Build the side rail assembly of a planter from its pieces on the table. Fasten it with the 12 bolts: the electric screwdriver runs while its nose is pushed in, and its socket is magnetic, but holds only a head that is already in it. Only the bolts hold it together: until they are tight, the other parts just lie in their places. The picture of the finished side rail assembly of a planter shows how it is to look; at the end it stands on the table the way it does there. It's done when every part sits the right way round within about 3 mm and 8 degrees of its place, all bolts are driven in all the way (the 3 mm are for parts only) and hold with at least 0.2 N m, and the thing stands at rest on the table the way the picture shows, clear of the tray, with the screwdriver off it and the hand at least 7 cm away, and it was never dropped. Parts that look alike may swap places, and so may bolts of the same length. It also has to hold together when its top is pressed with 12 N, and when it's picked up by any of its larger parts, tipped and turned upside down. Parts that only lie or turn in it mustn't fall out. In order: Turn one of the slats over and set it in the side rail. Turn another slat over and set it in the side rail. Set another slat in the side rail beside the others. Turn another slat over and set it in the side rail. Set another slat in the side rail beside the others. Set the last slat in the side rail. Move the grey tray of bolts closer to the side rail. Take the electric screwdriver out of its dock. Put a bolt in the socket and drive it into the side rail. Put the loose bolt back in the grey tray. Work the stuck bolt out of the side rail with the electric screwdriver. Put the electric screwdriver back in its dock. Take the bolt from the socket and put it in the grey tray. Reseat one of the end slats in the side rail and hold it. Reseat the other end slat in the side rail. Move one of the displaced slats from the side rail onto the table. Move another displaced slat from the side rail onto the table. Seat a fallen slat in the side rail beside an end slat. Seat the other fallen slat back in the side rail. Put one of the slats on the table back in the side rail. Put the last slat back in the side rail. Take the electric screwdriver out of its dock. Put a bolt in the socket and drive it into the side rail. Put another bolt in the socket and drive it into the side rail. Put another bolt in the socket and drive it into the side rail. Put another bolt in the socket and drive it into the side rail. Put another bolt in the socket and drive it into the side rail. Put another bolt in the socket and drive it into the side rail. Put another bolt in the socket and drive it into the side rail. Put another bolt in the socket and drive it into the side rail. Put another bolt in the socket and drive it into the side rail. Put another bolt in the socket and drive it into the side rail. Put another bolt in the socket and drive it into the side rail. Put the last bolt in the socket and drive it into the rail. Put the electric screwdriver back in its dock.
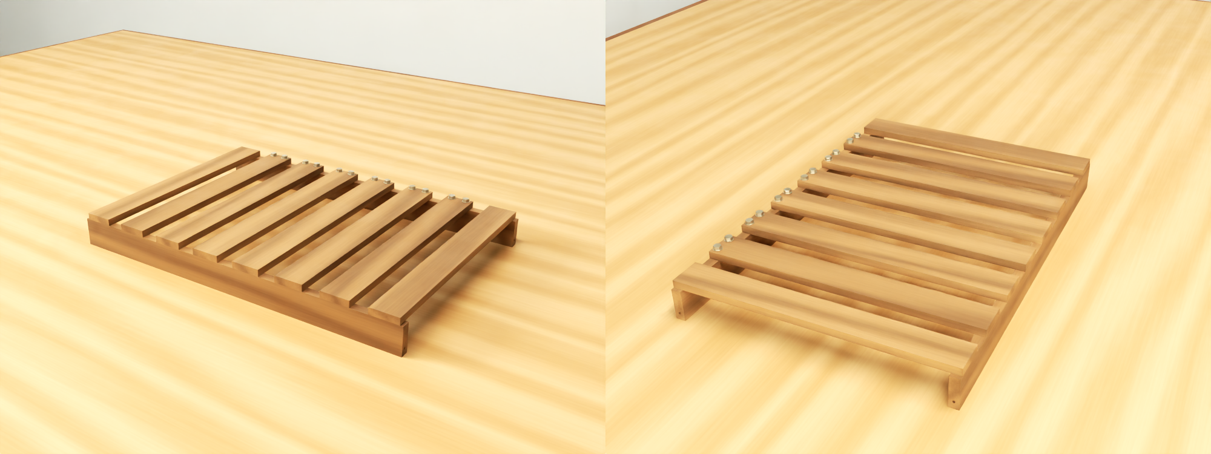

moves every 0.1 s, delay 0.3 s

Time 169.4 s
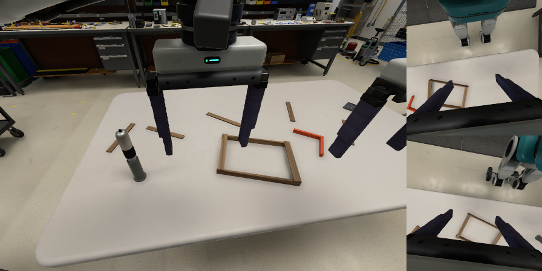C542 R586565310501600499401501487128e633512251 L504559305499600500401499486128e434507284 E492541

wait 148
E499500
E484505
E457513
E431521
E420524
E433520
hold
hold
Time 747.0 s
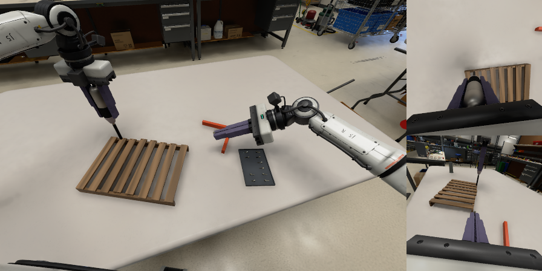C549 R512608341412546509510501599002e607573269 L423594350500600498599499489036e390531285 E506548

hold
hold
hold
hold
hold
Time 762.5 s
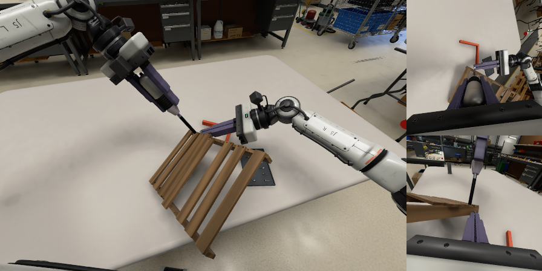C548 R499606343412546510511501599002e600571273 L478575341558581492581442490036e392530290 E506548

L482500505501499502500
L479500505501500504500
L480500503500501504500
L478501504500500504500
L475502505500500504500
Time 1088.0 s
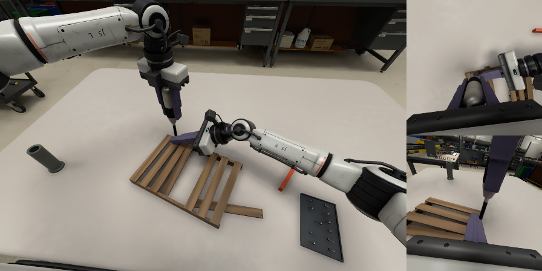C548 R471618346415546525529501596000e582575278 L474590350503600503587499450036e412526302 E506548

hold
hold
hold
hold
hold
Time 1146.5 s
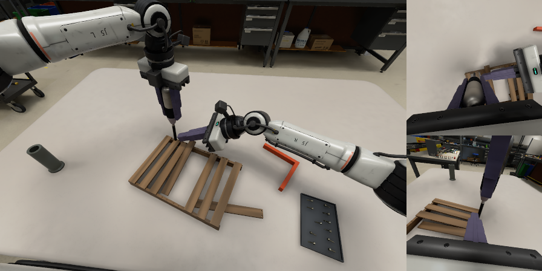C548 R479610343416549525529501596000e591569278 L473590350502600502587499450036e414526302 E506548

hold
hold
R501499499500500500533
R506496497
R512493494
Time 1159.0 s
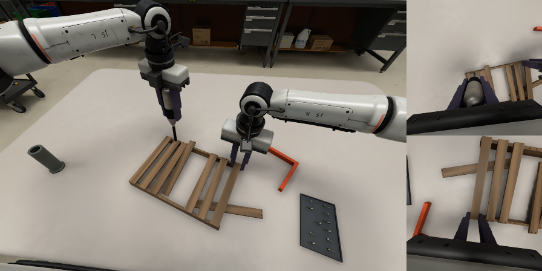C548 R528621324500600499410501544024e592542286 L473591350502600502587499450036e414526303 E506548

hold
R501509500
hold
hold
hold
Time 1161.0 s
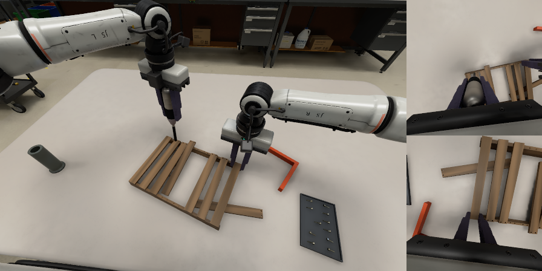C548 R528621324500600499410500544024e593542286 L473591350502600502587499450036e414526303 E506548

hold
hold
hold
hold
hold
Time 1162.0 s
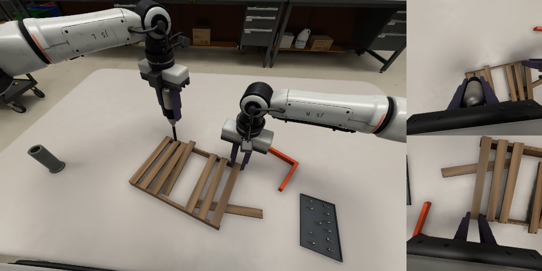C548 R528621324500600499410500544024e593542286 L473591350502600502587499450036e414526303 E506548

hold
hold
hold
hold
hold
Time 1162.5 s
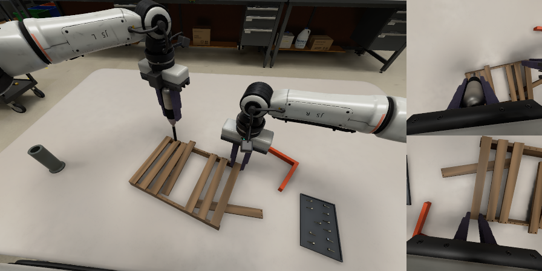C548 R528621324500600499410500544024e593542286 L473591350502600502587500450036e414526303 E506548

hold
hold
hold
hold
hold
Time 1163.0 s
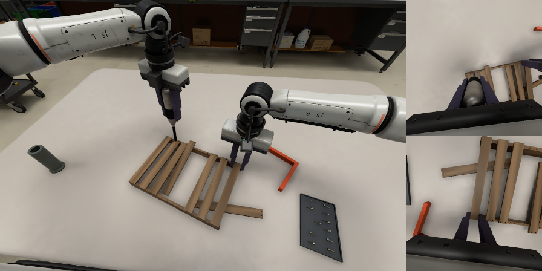C548 R528621324500600499410500544024e593542286 L473591350502600502587500450036e414526303 E506548

hold
hold
hold
hold
hold
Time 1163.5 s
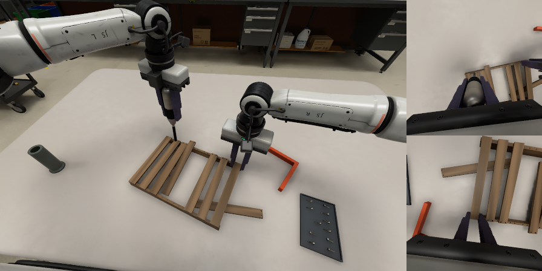C548 R528621324500600499410500544024e593542286 L473591350502600502587500450036e414526303 E506548

hold
hold
hold
hold
hold
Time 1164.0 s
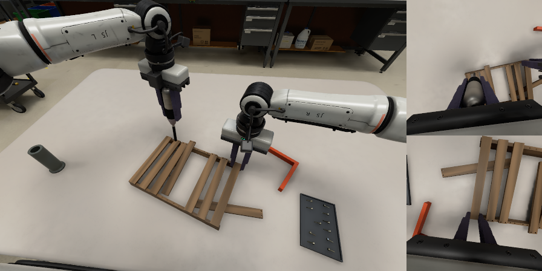C548 R528621324500600499410500544024e593542286 L473591350502600502587500450036e414526303 E506548

hold
hold
hold
hold
hold
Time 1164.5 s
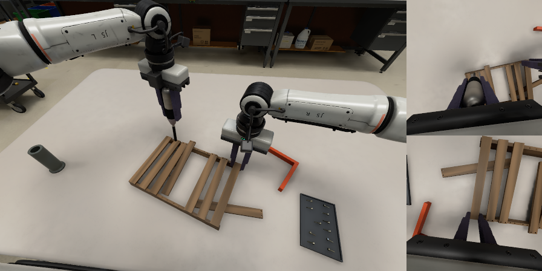C548 R528621324500600499410500544024e593542286 L473591350502600502587499450036e414526303 E506548

hold
hold
hold
hold
hold
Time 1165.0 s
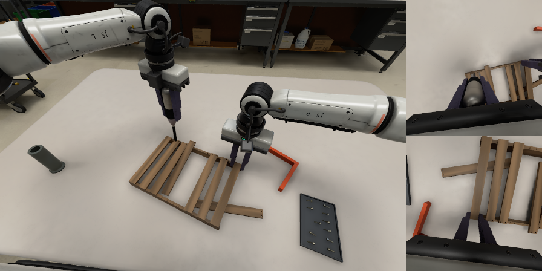C548 R528621324500600499410500544024e593542286 L473591350502600502587499450036e414526303 E506548

hold
hold
hold
hold
hold
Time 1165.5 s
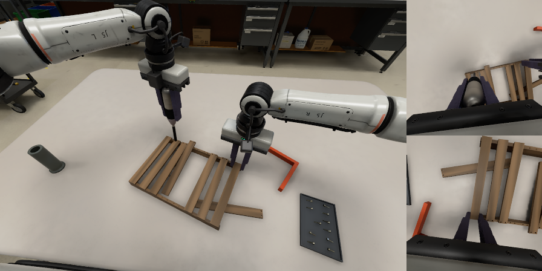C548 R528621324500600499410500544024e593542286 L473591350502600502587499450036e414526303 E506548

hold
hold
hold
R502511499 L498500503500500495500
R502514499 L494500504498500492500
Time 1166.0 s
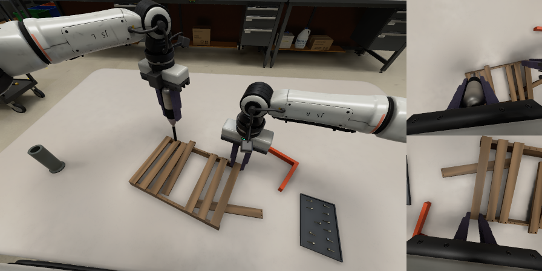C548 R528621324500600499410500544024e593542286 L473591350502600502587500450036e414526303 E506548

R503515499 L495499504499500492500
hold
hold
hold
hold
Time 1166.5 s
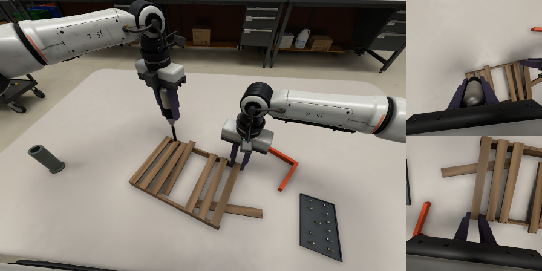C548 R528621324499600499410500544024e592542286 L472591350505600500586496449036e412527303 E506548

hold
hold
hold
hold
hold
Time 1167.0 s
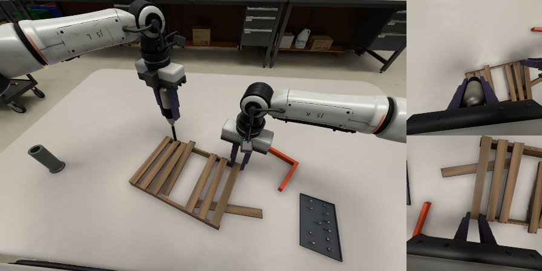C548 R528621324499600499410500544024e593542286 L472591350505600500586496449036e412527303 E506548

hold
hold
hold
hold
hold
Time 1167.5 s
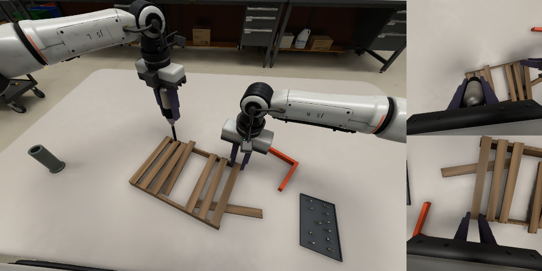C548 R528621324499600499410500544024e593542286 L472591350505600500586496449036e412527303 E506548

hold
hold
hold
hold
hold
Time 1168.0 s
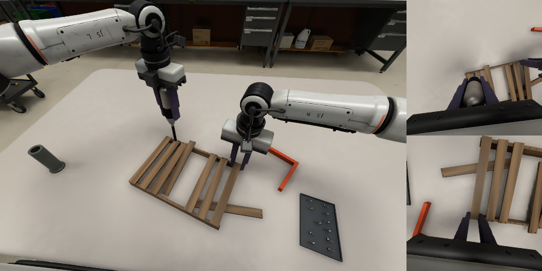C548 R528621324499600499410500544024e593542286 L472591350505600500586496449036e412527303 E506548

hold
hold
hold
hold
hold
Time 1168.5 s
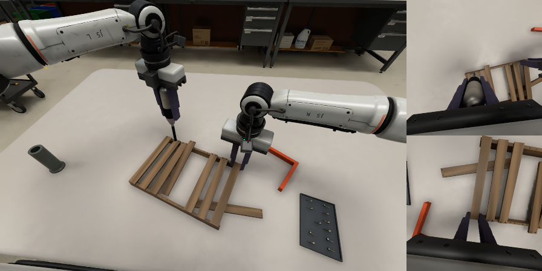C548 R528621324499600499410500544024e593542286 L472591350505600500586496449036e412527303 E506548

hold
hold
hold
hold
hold
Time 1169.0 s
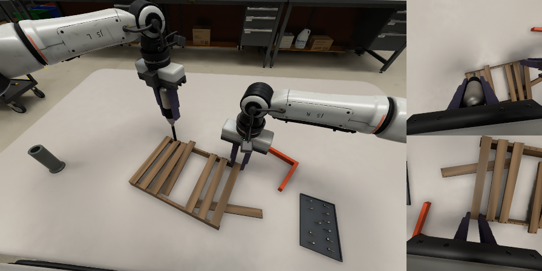C548 R528621324499600499410500544024e593542286 L472591350505600500586496449036e412527303 E506548

hold
hold
hold
hold
hold
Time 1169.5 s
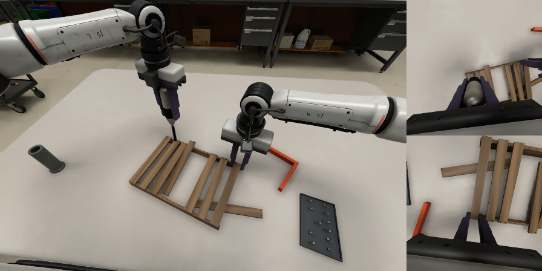C548 R528621324499600499410500544024e593542286 L472591350505600500586496449036e412527303 E506548

hold
hold
L497499503
R504515499 L493500504499499492500
R505515498 L490500506498499490500
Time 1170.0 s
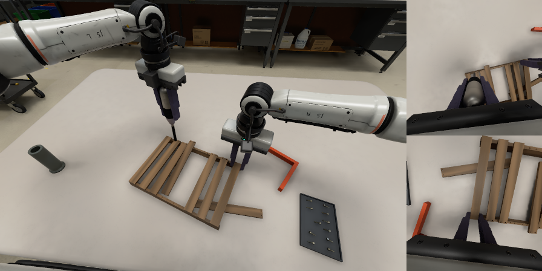C548 R528621324499600499410500544024e593542286 L472591350505600500586496449036e412527303 E506548

L490499506498499491500
hold
hold
hold
hold
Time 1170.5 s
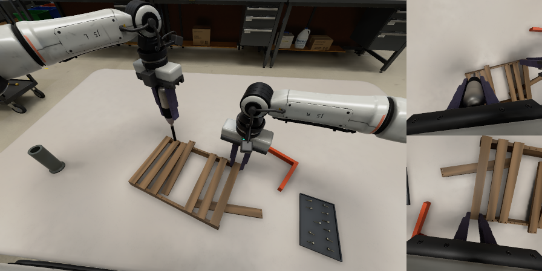C548 R528621324499600500410499544024e592542286 L471591351507600499586494449036e411527302 E506548

hold
hold
hold
L492500504498498492500
hold
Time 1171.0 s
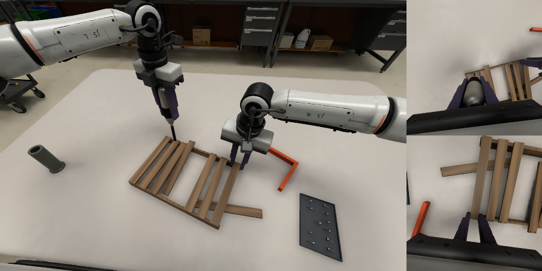C548 R528621324499600500410499544024e592542286 L471591351507600500585494448036e410527302 E506548

hold
hold
hold
hold
hold
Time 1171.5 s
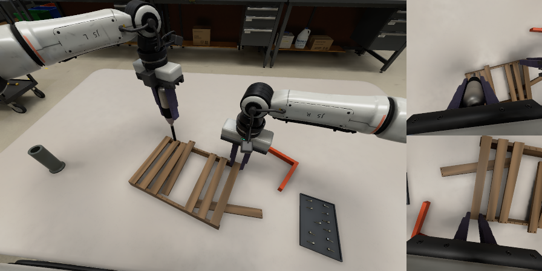C548 R528621324499600500410499544024e592542286 L471591351507600500586494449036e410527302 E506548

hold
hold
hold
hold
hold
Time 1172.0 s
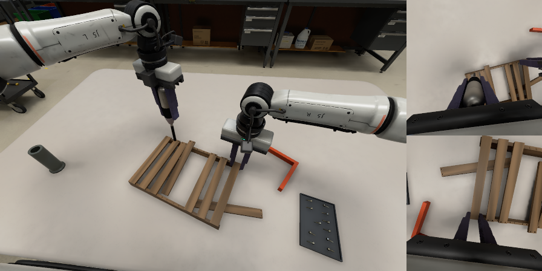C548 R528621324499600500410499544024e592542286 L471591351507600500586494449036e410527302 E506548

hold
hold
hold
hold
hold
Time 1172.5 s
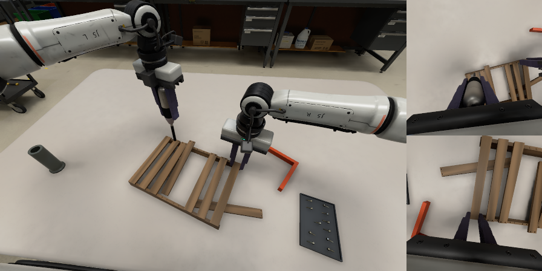C548 R528621324499600500410499544024e592542286 L471591351507600500586494449036e410527302 E506548

R506515496498501499500
hold
hold
hold
hold
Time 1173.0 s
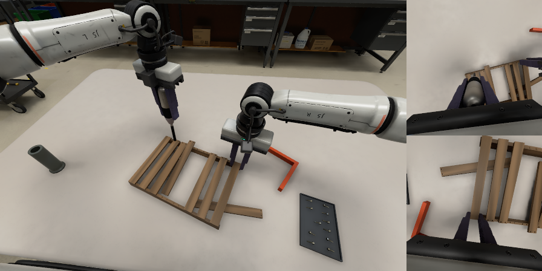C548 R528621325499600500410499544024e592542286 L471591351507600500586494449036e410527302 E506548

hold
hold
hold
hold
hold
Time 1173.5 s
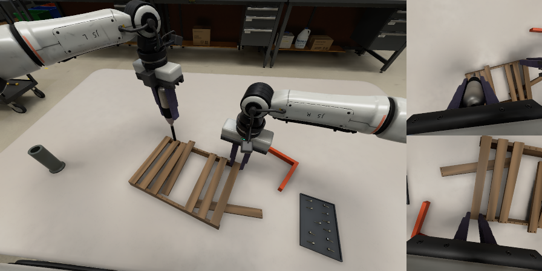C548 R528621325499600500410499544024e593542286 L471591351507600500586494449036e410527302 E506548

hold
hold
hold
hold
R506515496
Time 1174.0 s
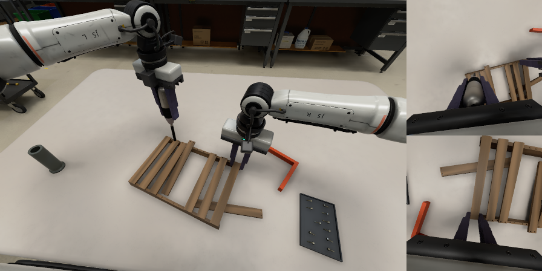C548 R528621325499600500410499544024e593542286 L471591351508600500586494449036e410527302 E506548

hold
hold
hold
hold
hold
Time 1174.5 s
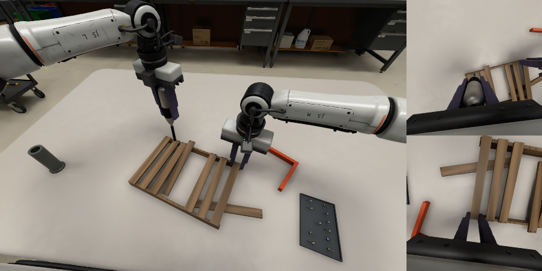C548 R528621325499600500410499544024e593542286 L471591351507600500586494449036e410527302 E506548

hold
hold
hold
hold
hold
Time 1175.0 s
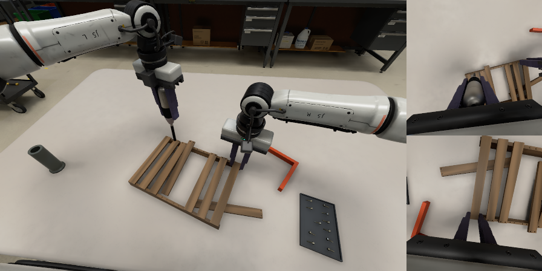C548 R528621325499600500410499544024e593542286 L471591351508600500586494449036e410527302 E506548

hold
hold
hold
hold
hold
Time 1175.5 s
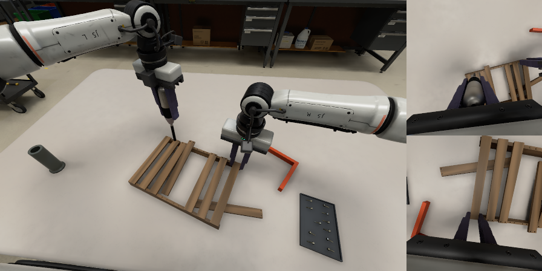C548 R528621325499600500410499544024e593542286 L471591351508600500586494449036e410527302 E506548

hold
R506515496
hold
hold
hold
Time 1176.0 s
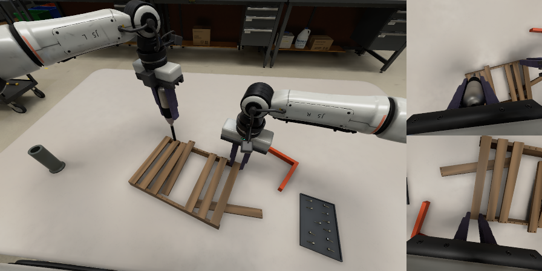C548 R528621325499600500410498544024e593542286 L471591351508600501586494449036e410527302 E506548

hold
hold
hold
hold
hold
